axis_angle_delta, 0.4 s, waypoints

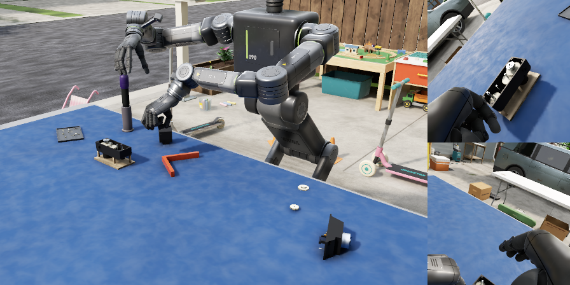R 477 -241 1054, 9 41 -91, 94 26 21, 96, tips 15 -12 123, 21 106 124, 4 106 125, -13 107 122, -28 104 102. L 495 -137 862, 6 -4 -100, -89 44 -7, 4, tips 18 -33 106, 18 -61 108, 6 -44 74, -10 -41 66, -22 -39 59. Base. Camera 1478 996 1423, -69 -61 -38, -66 75 0

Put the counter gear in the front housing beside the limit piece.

right position: 0.2 0.0 -0.1; rotation: 0.38 0.92 -0.10 0.2; thumb: 0.0 0.0 0.0; index: 0.0 0.0 0.0; middle: 0.0 0.0 0.0; ring: 0.0 0.0 0.0; little: 0.0 0.0 0.0
left position: 0.2 -0.1 -0.1; rotation: 0.12 0.62 -0.78 0.6; gripper: 0.5; thumb: 0.0 0.0 0.0; index: 0.0 0.1 0.0; middle: 0.0 0.0 0.0; ring: 0.0 -0.1 -0.1; little: 0.0 0.0 -0.1
base: -3.3 1.3 0.0
